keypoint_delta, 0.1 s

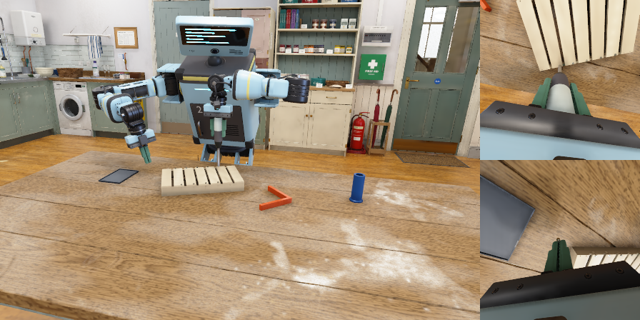R -383 422 1283, 23 97 3, 80 -21 56, 2. L -85 305 1301, 0 100 1, -97 0 23, 35. Base. Camera 491, 1 31 95, 100 -2 0

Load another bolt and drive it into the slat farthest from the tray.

R519502496524496510520494497 L500503500510500498490500502 B500500500
